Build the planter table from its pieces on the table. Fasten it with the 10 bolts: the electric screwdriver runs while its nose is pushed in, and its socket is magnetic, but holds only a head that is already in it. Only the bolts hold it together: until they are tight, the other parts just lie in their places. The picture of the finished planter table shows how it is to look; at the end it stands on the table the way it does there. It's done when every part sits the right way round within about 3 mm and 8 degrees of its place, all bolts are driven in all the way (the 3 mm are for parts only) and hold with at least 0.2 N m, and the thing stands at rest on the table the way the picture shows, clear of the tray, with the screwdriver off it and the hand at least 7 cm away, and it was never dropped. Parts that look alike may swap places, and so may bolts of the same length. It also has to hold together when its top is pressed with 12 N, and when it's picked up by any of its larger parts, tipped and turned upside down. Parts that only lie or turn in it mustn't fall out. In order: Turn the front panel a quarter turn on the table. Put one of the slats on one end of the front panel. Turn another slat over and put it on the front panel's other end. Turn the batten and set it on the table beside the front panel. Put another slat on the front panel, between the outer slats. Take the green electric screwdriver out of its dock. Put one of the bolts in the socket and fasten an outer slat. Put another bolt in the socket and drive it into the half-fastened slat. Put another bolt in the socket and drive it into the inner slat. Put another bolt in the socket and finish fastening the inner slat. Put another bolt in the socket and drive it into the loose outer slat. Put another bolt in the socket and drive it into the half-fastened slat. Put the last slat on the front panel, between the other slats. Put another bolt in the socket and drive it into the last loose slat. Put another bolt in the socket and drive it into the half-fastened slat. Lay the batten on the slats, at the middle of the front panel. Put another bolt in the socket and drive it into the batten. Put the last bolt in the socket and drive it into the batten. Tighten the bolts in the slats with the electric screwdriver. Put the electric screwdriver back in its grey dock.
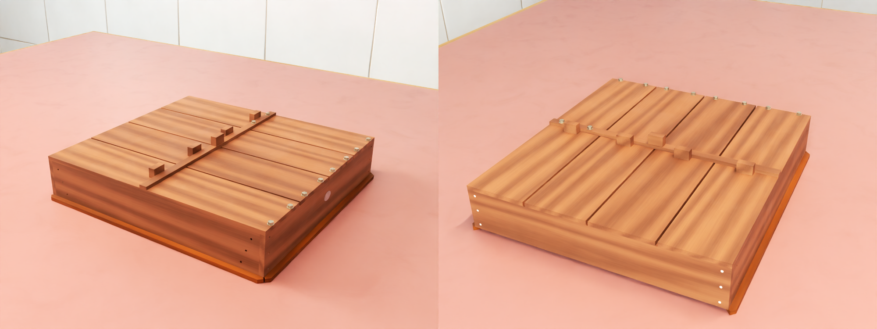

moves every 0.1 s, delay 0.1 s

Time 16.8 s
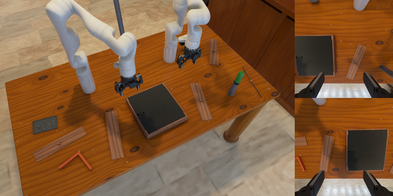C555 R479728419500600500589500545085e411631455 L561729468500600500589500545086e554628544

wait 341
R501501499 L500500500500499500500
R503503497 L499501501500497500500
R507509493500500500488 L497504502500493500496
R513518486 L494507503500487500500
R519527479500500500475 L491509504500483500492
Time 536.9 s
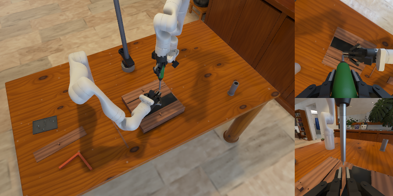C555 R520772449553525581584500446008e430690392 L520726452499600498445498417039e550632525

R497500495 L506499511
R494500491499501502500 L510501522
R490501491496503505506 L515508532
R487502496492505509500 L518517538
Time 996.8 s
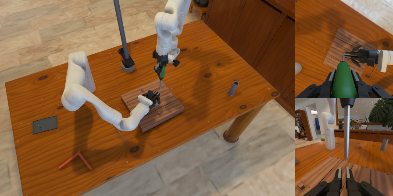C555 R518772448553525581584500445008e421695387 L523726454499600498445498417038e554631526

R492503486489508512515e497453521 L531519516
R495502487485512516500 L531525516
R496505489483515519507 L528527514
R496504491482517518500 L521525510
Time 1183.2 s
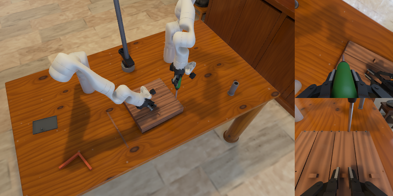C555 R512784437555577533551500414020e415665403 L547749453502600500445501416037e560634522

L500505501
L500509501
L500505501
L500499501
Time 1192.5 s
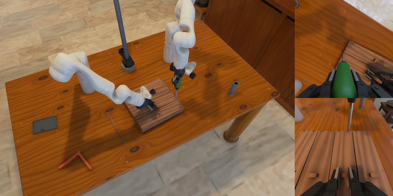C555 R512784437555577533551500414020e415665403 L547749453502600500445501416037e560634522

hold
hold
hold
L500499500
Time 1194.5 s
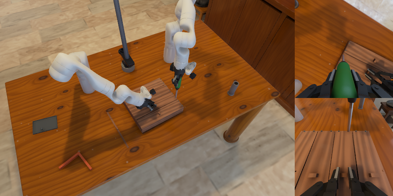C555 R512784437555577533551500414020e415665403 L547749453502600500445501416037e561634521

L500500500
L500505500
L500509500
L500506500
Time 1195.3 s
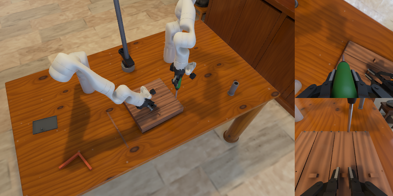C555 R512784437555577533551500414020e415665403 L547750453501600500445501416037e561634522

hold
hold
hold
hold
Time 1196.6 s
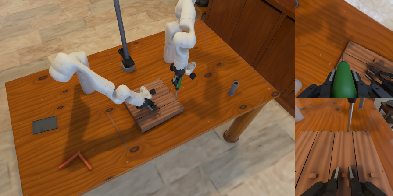C555 R512784437555577533551500414020e415665403 L547750453502600501445501416037e561634521

L499498500
L500497500
L500496500
hold
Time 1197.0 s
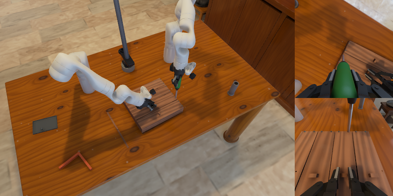C555 R512784437555577533551500414020e415665403 L547750453502600500445501416037e560634521

L499497500
hold
hold
hold
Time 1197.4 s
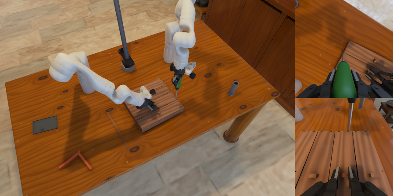C555 R512784437555577533551500414020e415665403 L547749453502600500445501416037e560634522

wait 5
L500504500
L500509500
L500508500
L500502500
L500498500
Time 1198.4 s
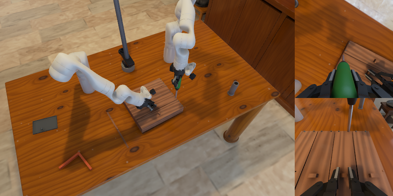C555 R512784437555577533551500414020e415665403 L547750453502600501446502416037e560634521

L500497501
L500497500
hold
hold
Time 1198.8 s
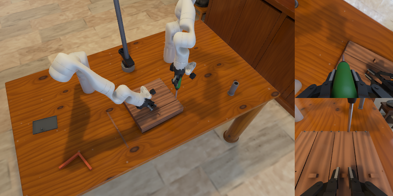C555 R512784437555577533551500414020e415665403 L547749453502600500445501416037e560634522

hold
L500498500
hold
hold
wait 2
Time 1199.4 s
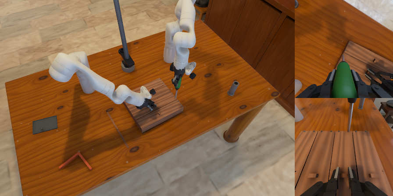C555 R512784437555577533551500414020e415665403 L547749453501600500445501416037e560634521

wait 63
R500500500500500500504 L500498500
L500497500
R500500500500500500506 L500495500
L500491500
L500488500
L501483500
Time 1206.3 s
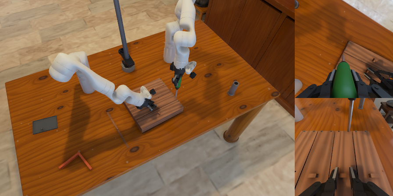C555 R512784437555577533551500414026e415665403 L547747453501600500445501416037e560633523

L504476501
R500498500 L514474502
R500494500 L526478504
R500487500 L537484506
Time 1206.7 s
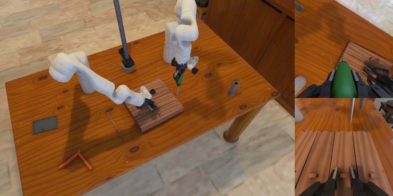C555 R512784437555577533551500414026e415665403 L550738453502600500445501416037e560632527

R499482500 L544489508
R497480499499500501500e495479518 L548491509
R494481497499500502504 L549491509
R485486491497500504500 L544492509
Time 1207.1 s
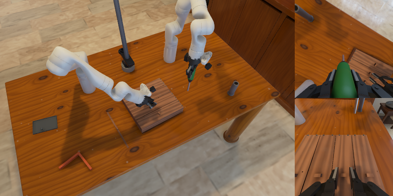C555 R511777437555577532551500414026e413659408 L568733456501600500445501416037e563631532

R474495482495500508500 L538494508
R464502477494499511500 L525497505
R459506473492499513500 L513499503
R455508471491500514500 L504499501
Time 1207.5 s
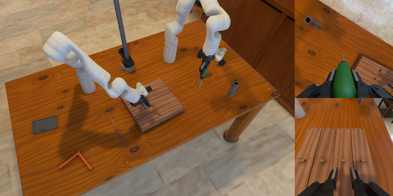C555 R501773430546584527551499414030e411649419 L584731459501600500445500416037e566631534

R455507472491499515500
R454508472492499515503
R454508473492499515503
R454509472491500515503e514492518
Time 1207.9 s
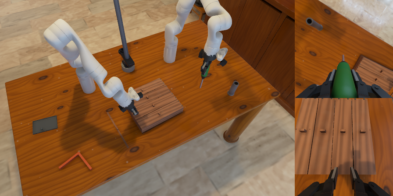C555 R482776418528595516552499414030e412642429 L585731460501600500445501416037e566631534

R456508472491499515500
R459508474492499514497
R465506477493500512500
R476504485495500508500
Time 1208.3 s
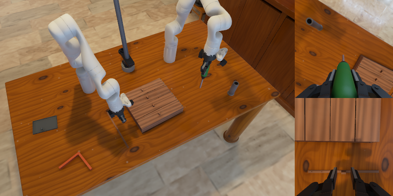C555 R463780407508600505552500415033e416640434 L585731460501600500445501416037e566631534

R487502493497499505500
hold
hold
hold
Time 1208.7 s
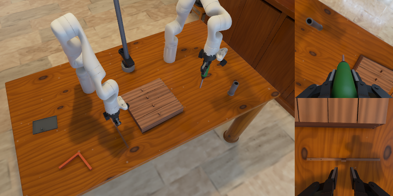C555 R456781403500600500553500415030e418640435 L585731460501600500445501416037e566631534

hold
hold
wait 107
R500501500
R500502500
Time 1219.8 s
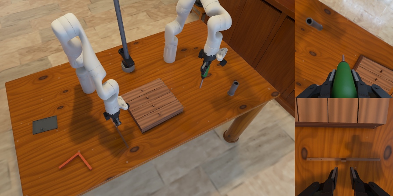C555 R456781403500600500553500415030e419640435 L585731460501600500445501416037e566631534

R499507500
R499514500
R499520501500501500500
R500523501
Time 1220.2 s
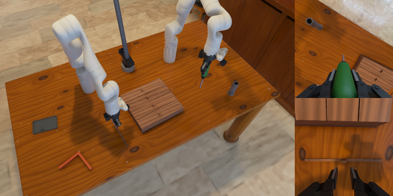C555 R455784403500600500553500415030e420641433 L585731460501600500445501416037e566631534

R500523500
R500520500
R499515500
R499512501
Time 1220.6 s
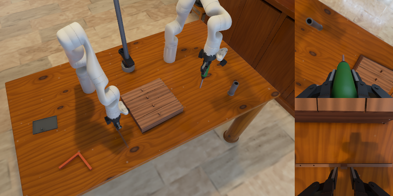C555 R455794403500600500552500415030e424646427 L585731460501600500445501416037e566631534

R500508500
R500505500
R500502499
hold
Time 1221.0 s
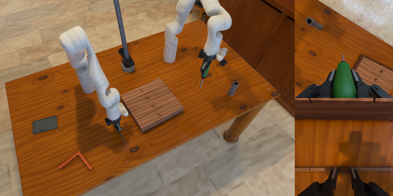C555 R455798403500600500552500415030e426648425 L585731460501600500445501416037e566631534

R500500500
R500500500500500500470
hold
hold
hold
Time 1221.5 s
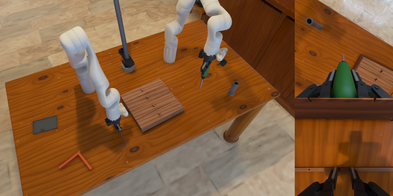C555 R455798403500600500552500415028e426648425 L585731460501600500445501416037e566631534

hold
hold
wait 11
R500498500
R501495500
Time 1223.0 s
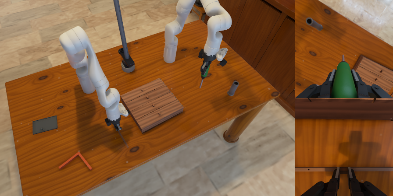C555 R455798403500600500552500415017e426648425 L585731460501600500445501416037e566631534

R501487500
R500477500
R500468501
R501463501
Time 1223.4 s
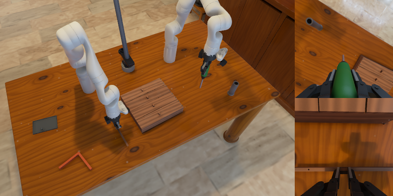C555 R455790403500600500552500415017e424645429 L585731460501600500445501416037e566631534

R503464502
R505466503
R512474510
R523484517
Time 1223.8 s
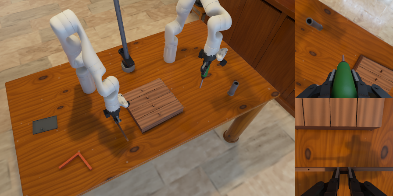C555 R457775404500600499552499415017e417638438 L585731460501600500445501416037e566631534

R531493525
R536497530
R539499533
R541500534500500500500
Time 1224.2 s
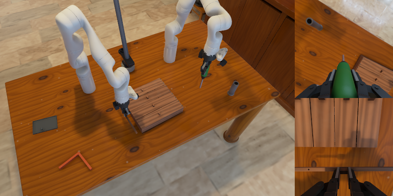C555 R471772415500600500552500414017e422637444 L585731460501600500445501416037e566631534

R540500534
R540500533
R539500533500501499500
R539500533e526505513
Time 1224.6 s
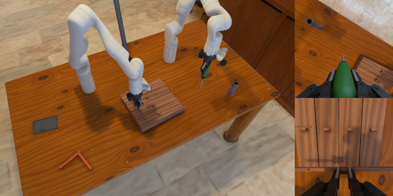C555 R489772429500600500551500414017e432638447 L585731460501600500445501416037e566631534

R536502531
R532505528
R524510520
R516514512
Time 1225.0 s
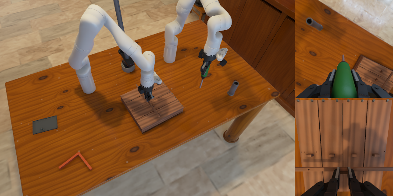C555 R504773442500600500551500414017e444641452 L585731460501600500445501416037e566631534

R506514505
R502508502
R501503500
hold
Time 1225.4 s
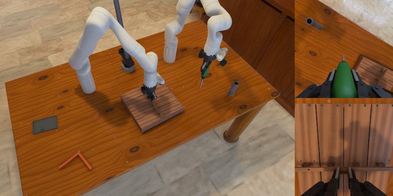C555 R507778444501600500551499414017e449644452 L585731460501600500445501416037e566631534

hold
hold
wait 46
R502501501
R505503503
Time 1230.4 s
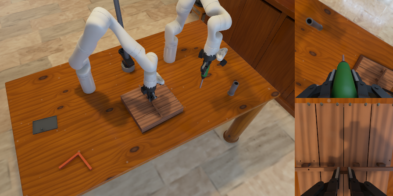C555 R506778444501600500551499414017e449644452 L585731460501600500445501416037e566631534

R508505505
R507506504
R503507502
R500507500
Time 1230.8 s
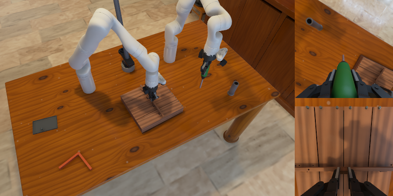C555 R509780446500600500551500414017e452646452 L585731460501600500445501416037e566631534

R499507499
R499505499
R499504500
R500502500500500500514
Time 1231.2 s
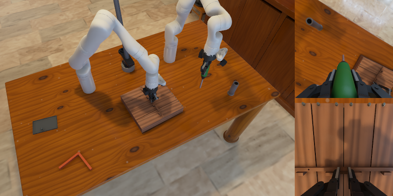C555 R509783446501600500551500414017e453647451 L585731460501600500445501416037e566631534

R500501500500500500511
hold
hold
hold
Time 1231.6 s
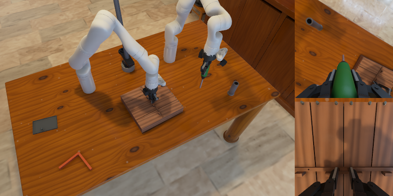C555 R509783446501600500551499414029e454647451 L585731460501600500445501416037e566631534

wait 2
R500498500
R500494500
R500486500
R500481500
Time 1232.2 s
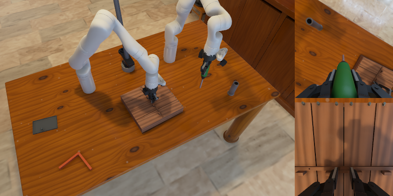C555 R509782446501600500551499414028e453647452 L585731460501600500445501416037e566631534

R501478500
R500481500
R500487500
R500494500
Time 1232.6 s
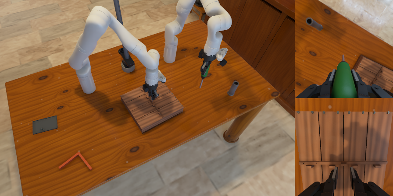C555 R509774446501600500551499414028e448643453 L585731460501600500445501416037e566631534

hold
hold
hold
hold
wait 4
